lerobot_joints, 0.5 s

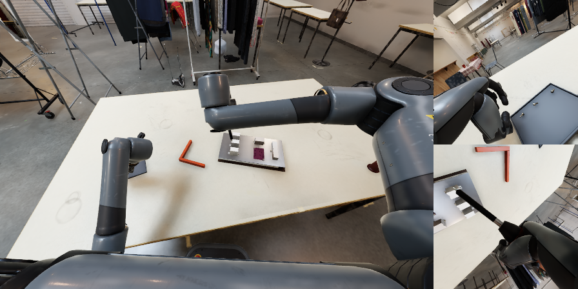R joints 88 44 -84 114 37 -89 -8, 612 -44 287, 67 -68 -29, 44 68 -58, 0, tips 38 58 105, 24 37 70, 6 36 69, -13 33 63. L joints -4 11 10 123 140 114 -101, 415 414 48, 8 19 -98, 29 -94 -16, 4, tips 17 -32 107, 25 -60 109, 6 -44 75, -13 -41 67. Torso joints 611. Base. Camera 128 3 601, 64 2 -77, 4 -100 0
{"right_j1.pos": 87.7, "right_j2.pos": 44.1, "right_j3.pos": -83.7, "right_j4.pos": 114.2, "right_j5.pos": 36.9, "right_j6.pos": -88.6, "right_j7.pos": -7.7, "right_grip.pos": 0, "right_thumb_x.pos": 37.6, "right_thumb_y.pos": 58.3, "right_thumb_z.pos": 105.1, "right_index_x.pos": 24.1, "right_index_y.pos": 37.4, "right_index_z.pos": 69.5, "right_middle_x.pos": 5.6, "right_middle_y.pos": 36.4, "right_middle_z.pos": 68.9, "right_ring_x.pos": -12.5, "right_ring_y.pos": 32.8, "right_ring_z.pos": 63.1, "left_j1.pos": -3.6, "left_j2.pos": 10.6, "left_j3.pos": 10.0, "left_j4.pos": 123.5, "left_j5.pos": 140.1, "left_j6.pos": 113.9, "left_j7.pos": -100.7, "left_grip.pos": 4, "left_thumb_x.pos": 17.1, "left_thumb_y.pos": -31.9, "left_thumb_z.pos": 107.3, "left_index_x.pos": 25.2, "left_index_y.pos": -60.5, "left_index_z.pos": 109.2, "left_middle_x.pos": 5.6, "left_middle_y.pos": -43.5, "left_middle_z.pos": 74.7, "left_ring_x.pos": -13.1, "left_ring_y.pos": -40.7, "left_ring_z.pos": 67.0, "t1.pos": 610.9, "forward.pos": 0.0, "left.pos": 0.0, "turn_left.pos": 0.0}

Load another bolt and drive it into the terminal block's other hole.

{"right_j1.pos": 80.6, "right_j2.pos": 39.5, "right_j3.pos": -97.1, "right_j4.pos": 106.9, "right_j5.pos": 4.5, "right_j6.pos": -100.3, "right_j7.pos": 22.7, "right_grip.pos": 0, "right_thumb_x.pos": 36.8, "right_thumb_y.pos": 60.4, "right_thumb_z.pos": 104.1, "right_index_x.pos": 23.1, "right_index_y.pos": 46.4, "right_index_z.pos": 55.5, "right_middle_x.pos": 7.6, "right_middle_y.pos": 45.4, "right_middle_z.pos": 57.8, "right_ring_x.pos": -11.5, "right_ring_y.pos": 43.9, "right_ring_z.pos": 53.9, "left_j1.pos": -4.0, "left_j2.pos": 10.3, "left_j3.pos": 9.9, "left_j4.pos": 121.5, "left_j5.pos": 139.9, "left_j6.pos": 112.3, "left_j7.pos": -99.9, "left_grip.pos": 3, "left_thumb_x.pos": 17.1, "left_thumb_y.pos": -32.0, "left_thumb_z.pos": 107.7, "left_index_x.pos": 25.3, "left_index_y.pos": -60.5, "left_index_z.pos": 109.1, "left_middle_x.pos": 5.6, "left_middle_y.pos": -43.6, "left_middle_z.pos": 74.6, "left_ring_x.pos": -13.2, "left_ring_y.pos": -40.7, "left_ring_z.pos": 66.3, "t1.pos": 607.6, "forward.pos": 0.0, "left.pos": 0.1, "turn_left.pos": 0.0}
